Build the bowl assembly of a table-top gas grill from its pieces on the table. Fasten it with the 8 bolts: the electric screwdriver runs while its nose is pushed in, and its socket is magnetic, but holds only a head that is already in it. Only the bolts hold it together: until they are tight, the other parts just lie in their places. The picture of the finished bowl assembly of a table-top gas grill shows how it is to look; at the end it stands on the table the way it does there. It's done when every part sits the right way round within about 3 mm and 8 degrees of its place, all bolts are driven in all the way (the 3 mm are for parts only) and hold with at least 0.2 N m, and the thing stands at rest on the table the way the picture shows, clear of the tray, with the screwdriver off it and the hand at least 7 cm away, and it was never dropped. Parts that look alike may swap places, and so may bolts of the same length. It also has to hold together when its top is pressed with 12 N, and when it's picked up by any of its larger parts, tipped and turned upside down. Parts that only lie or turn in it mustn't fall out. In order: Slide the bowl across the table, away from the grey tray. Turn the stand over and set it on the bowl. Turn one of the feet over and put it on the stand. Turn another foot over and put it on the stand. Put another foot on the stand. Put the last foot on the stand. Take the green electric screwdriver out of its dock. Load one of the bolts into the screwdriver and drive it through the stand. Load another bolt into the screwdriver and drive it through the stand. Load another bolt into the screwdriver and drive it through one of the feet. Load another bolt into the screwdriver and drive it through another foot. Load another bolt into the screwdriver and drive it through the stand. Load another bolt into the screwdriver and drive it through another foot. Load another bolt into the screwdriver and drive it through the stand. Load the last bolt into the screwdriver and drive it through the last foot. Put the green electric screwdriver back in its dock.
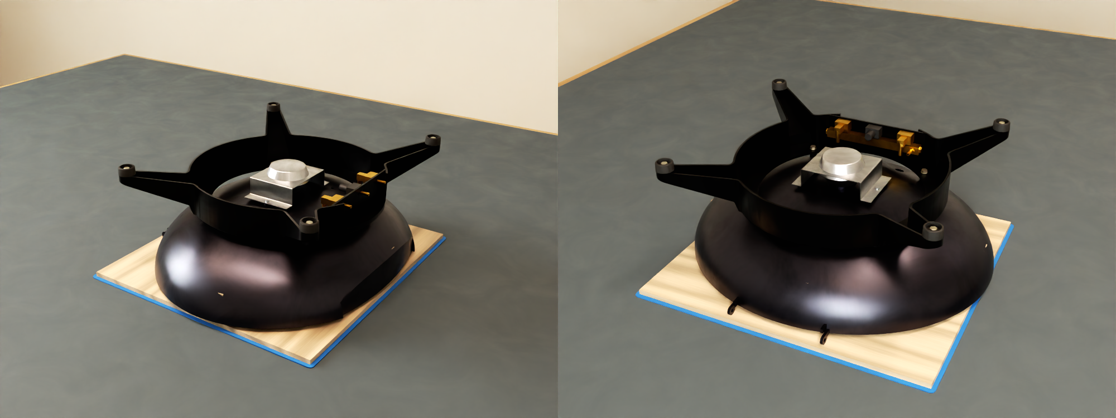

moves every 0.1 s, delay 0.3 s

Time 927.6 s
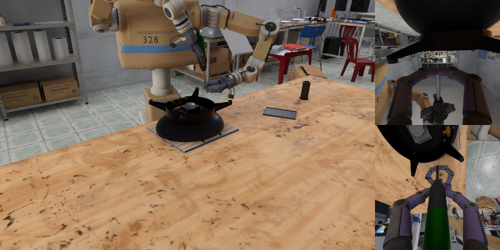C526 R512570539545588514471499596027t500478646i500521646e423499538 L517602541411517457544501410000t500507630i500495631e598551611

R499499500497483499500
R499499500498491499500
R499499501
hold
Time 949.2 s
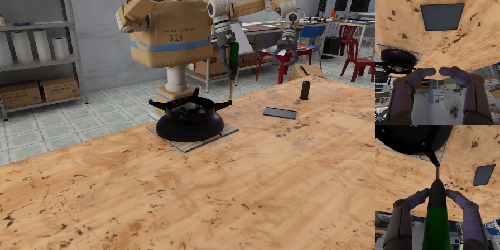C526 R541574519524595480563500577027t500478646i500521646e469500538 L607582566474576441592501460005t500511630i500489630e612517663

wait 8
R497498500
hold
R497499500
R497500501
R497500501
R498500501
hold
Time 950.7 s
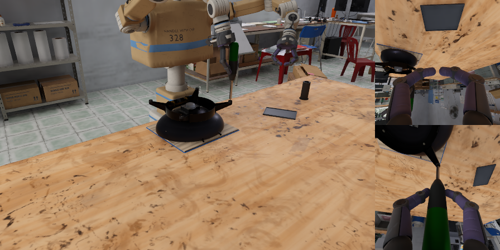C526 R540574518524595480563500577027t500478646i500521646e469500538 L607582566474576441592501460005t500511630i500489630e612517663

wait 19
R498498500
R498499500
hold
R498499500
R498499500
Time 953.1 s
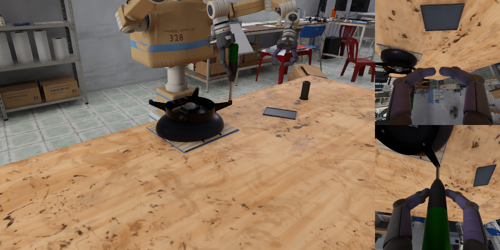C526 R540575518524595480563500577027t500478646i500521646e469500538 L607582566474576441592501460005t500511630i500489630e612517663

R498500500
R498500501
R498500501
R498500501
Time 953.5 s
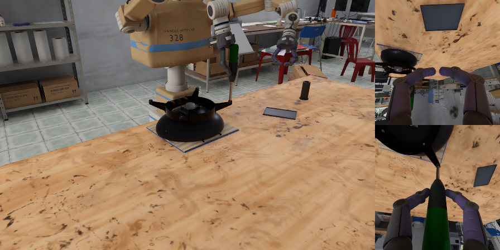C526 R540575518524595480563500577027t500478646i500521646e469500537 L607582566474576441592501460005t500511630i500489630e612517663

hold
hold
hold
hold
hold
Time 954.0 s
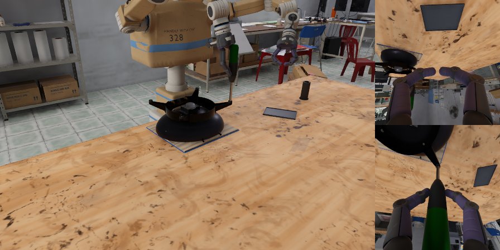C526 R540576518524595480563500577027t500478646i500521646e469501537 L607582566474576441592501460005t500511630i500489630e612517663

hold
hold
hold
hold
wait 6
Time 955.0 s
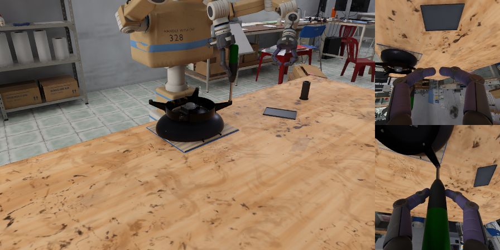C526 R540576518524595480563500577027t500478646i500521646e469501537 L607582566474576441592501460005t500511630i500489630e612517663

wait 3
R498498500
R498497500
R498496500
hold
hold
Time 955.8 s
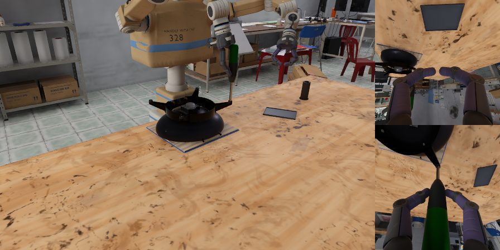C526 R540576518524595480563500578027t500478646i500521646e469501537 L607582566474576441592501460005t500511630i500489630e612517663

hold
R498498500
R498499500
R498500500
R498500501
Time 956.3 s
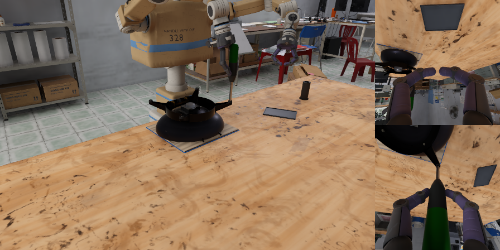C526 R540575518524595480563500578027t500478646i500521646e469500537 L607582566474576441592501460005t500511630i500489630e612517663

hold
R498500501
hold
hold
hold
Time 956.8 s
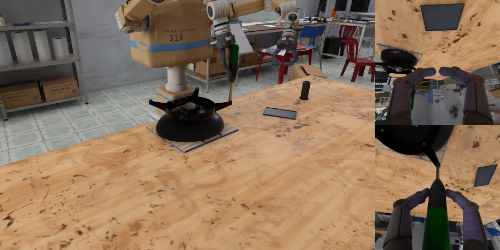C526 R540576518524595480563500577027t500478646i500521646e469501537 L607582566474576441592501460005t500511630i500489630e612517663

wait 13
R498498501
R498497501
R498497501
hold
hold
R499498501
hold
R498500501
hold
R497500500
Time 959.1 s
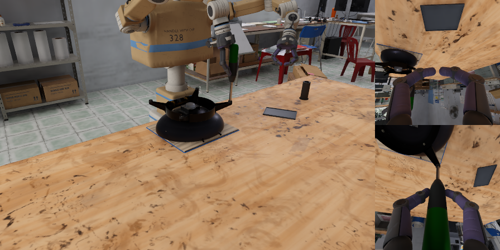C526 R540576518524595480563500577027t500478646i500521646e469501537 L607582566474576441592501460005t500511630i500489630e612517663

R498500500
hold
hold
hold
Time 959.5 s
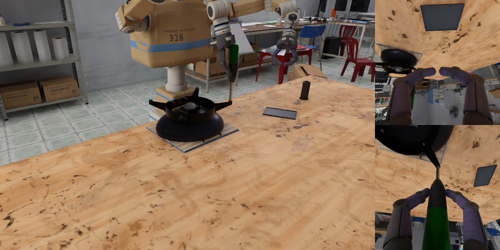C526 R540576518524595480563500577027t500478646i500521646e469501537 L607582566474576441592501460005t500511630i500489630e612517663

hold
hold
hold
hold
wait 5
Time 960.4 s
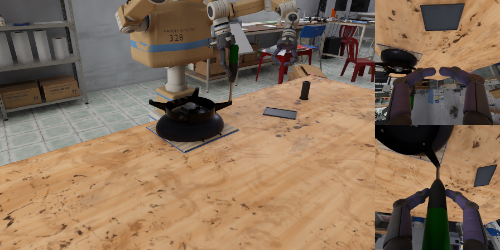C526 R540576518524595480563500577027t500478646i500521646e469501537 L607582566474576441592501460005t500511630i500489630e612517663

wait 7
R498501500
R498502500
R498503500
R498503500
hold
R498502500
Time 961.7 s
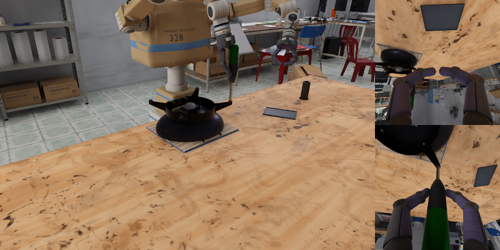C526 R540576518524595480563500577027t500478646i500521646e469501537 L607582566474576441592501460005t500511630i500489630e612517663

hold
R499503501
hold
hold
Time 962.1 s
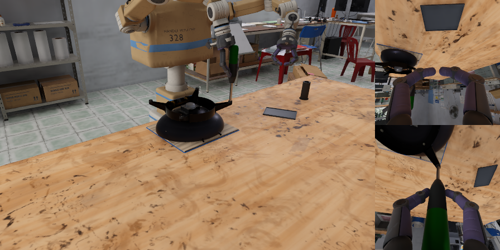C526 R540577518525595480563500577027t500478646i500521646e469501537 L607582566474576441592501460005t500511630i500489630e612517663

R498502500
hold
hold
hold
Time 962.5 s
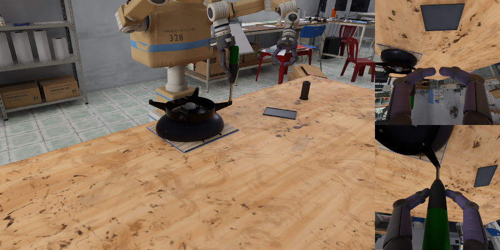C526 R540577518524595480563500577027t500478646i500521646e469502537 L607582566474576441592501460005t500511630i500489630e612517663

R498502500
hold
R498503500
hold
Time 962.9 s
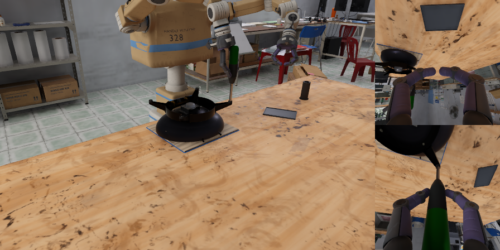C526 R540577518524595480563500577027t500478646i500521646e469502537 L607582566474576441592501460005t500511630i500489630e612517663

R498503501
hold
hold
hold
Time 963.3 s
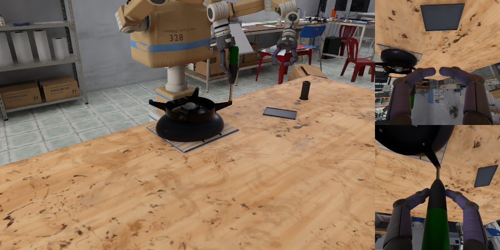C526 R540577518525595480563500577027t500478646i500521646e469502537 L607582566474576441592501460005t500511630i500489630e612517663

hold
hold
hold
hold
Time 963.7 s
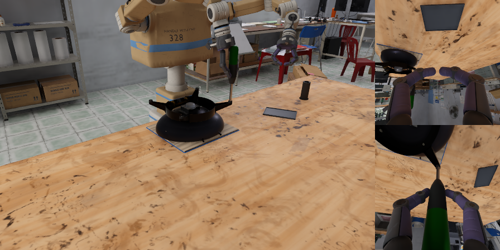C526 R540578518525595480563500577027t500478646i500521646e469502537 L607582566474576441592501460005t500511630i500489630e612517663

hold
hold
hold
hold
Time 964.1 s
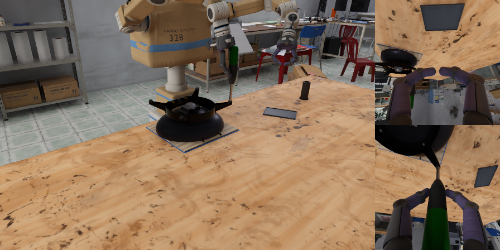C526 R540578518524595480563500577027t500478646i500521646e469502537 L607582566474576441592501460005t500511630i500489630e612517663

hold
hold
hold
hold
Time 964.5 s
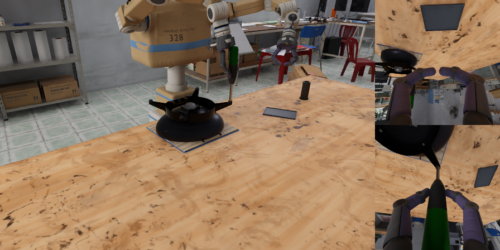C526 R540578518524595480563500577027t500478646i500521646e469502537 L607582566474576441592501460005t500511630i500489630e612517663

hold
hold
hold
hold
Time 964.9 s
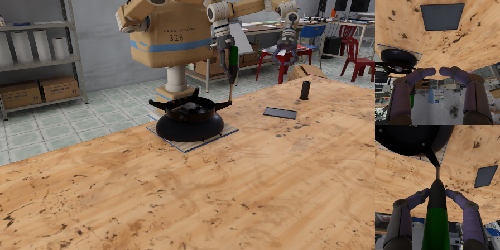C526 R540578518524595480563500577027t500478646i500521646e469502537 L607582566474576441592501460005t500511630i500489630e612517663

hold
R499502500i500462480
Rt500528487
hold
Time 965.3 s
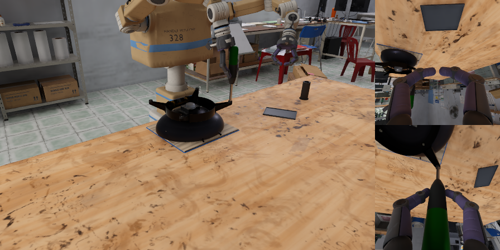C526 R540578518524595480563500578027t500478646i500521646e469502537 L607582566474576441592501460005t500511630i500489630e612517663

hold
hold
hold
hold
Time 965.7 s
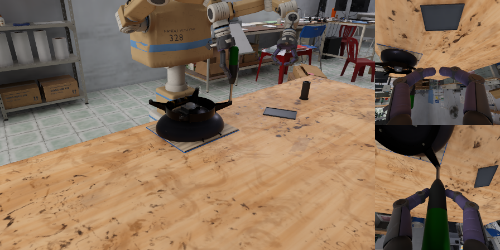C526 R540578518524595480563500578027t500478646i500521646e469502537 L607582566474576441592501460005t500511630i500489630e612517663

hold
hold
hold
hold
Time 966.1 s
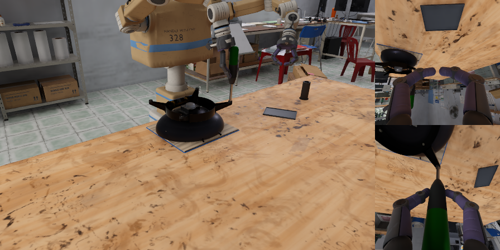C526 R540578518524595480563500577027t500478646i500521646e469502537 L607582566474576441592501460005t500511630i500489630e612517663

hold
hold
hold
hold
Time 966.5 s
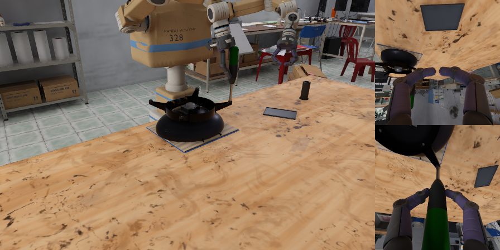C526 R540578518524595480563500577027t500478646i500521646e469502537 L607582566474576441592501460005t500511630i500489630e612517663

hold
hold
hold
hold
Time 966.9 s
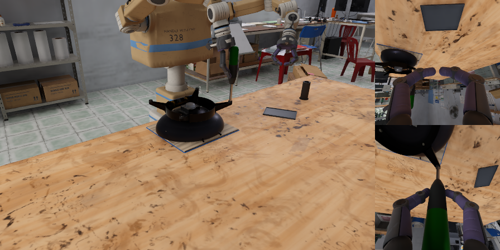C526 R540578518524595480563500577027t500478646i500521646e469502537 L607582566474576441592501460005t500511630i500489630e612517663

hold
hold
hold
hold
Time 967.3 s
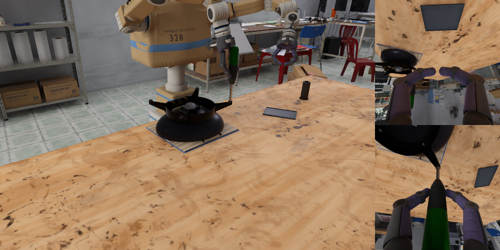C526 R540578518524595480563500577027t500478646i500521646e469502537 L607582566474576441592501460005t500511630i500489630e612517663

hold
hold
hold
hold
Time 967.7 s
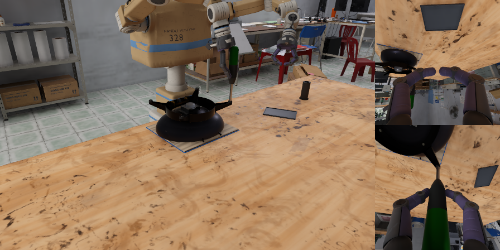C526 R540578518524595480563500577027t500478646i500521646e469502537 L607582566474576441592501460005t500511630i500489630e612517663

hold
hold
hold
hold
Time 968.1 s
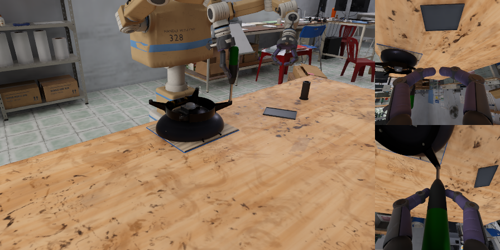C526 R540578518524595480563500577027t500478646i500521646e469502537 L607582566474576441592501460005t500511630i500489630e612517663

hold
hold
hold
hold
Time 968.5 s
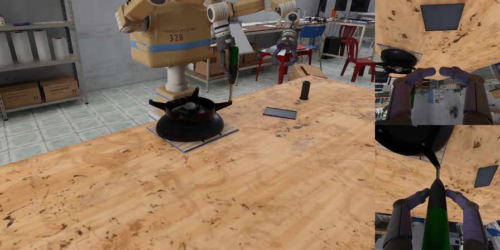C526 R540578518524595480563500577027t500478646i500521646e469502537 L607582566474576441592501460005t500511630i500489630e612517663

hold
hold
hold
hold
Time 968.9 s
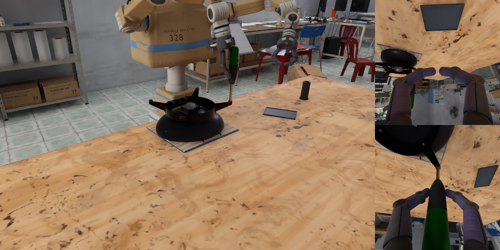C526 R540578518524595480563500577027t500478646i500521646e469502537 L607582566474576441592501460005t500511630i500489630e612517663

R498501501
R498500500
R498498500
R498497500
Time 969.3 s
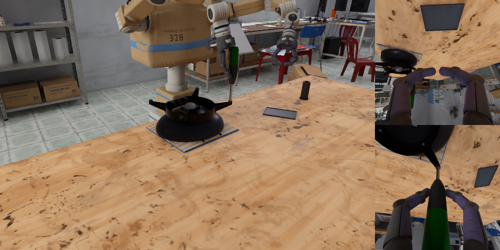C526 R540578518524595480563500577027t500478646i500521646e469502537 L607582566474576441592501460005t500511630i500489630e612517663

R498493501
R498488500
R499479500
R498469501
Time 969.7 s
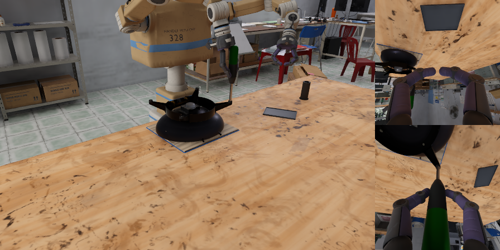C526 R540577518524595480563500577027t500478646i500521646e469502537 L607582566474576441592501460005t500511630i500489630e612517663

R498469502
R498475501
R499485501
hold
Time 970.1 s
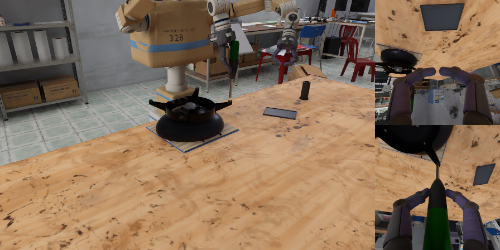C526 R540570518524595480563500578027t500478646i500521646e469498539 L607582566474576441592501460005t500511630i500489630e612517663

hold
hold
R497498501
hold
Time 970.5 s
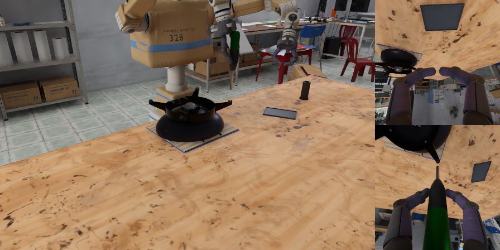C526 R541564518524595480563500577027t500478646i500521646e469495541 L607582566474576441592501460005t500511630i500489630e612517663

hold
hold
hold
B500502501
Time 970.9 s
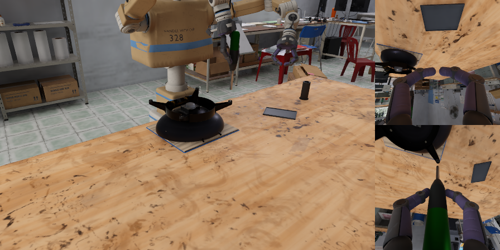C526 R540564518524595480563500577027t500478646i500521646e469495541 L607582566474576441592501460005t500511630i500489630e612517663

B501511506
B502525513
L502500502500500500500 B503540521
L503500504 B503553527
B503560531
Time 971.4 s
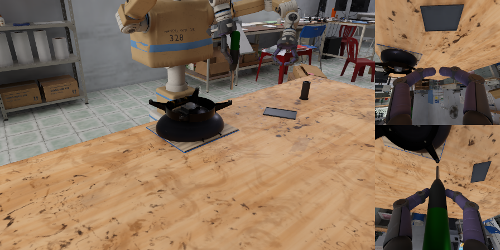C526 R542564519525595481563499578027t500478646i500521646e471495542 L608582567474577441592501461005t500511630i500489630e613517665

R499497501500500500500 B504563533
B504562533
B503556530
R496498500 B502544524
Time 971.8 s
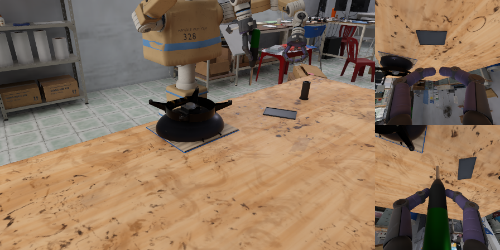C526 R567564535526595482557500582027t500478646i500521646e494495553 L629583588478577440594501467005t500511630i500489630e627517684

B502532517
B502517509
B502511506
B504518509
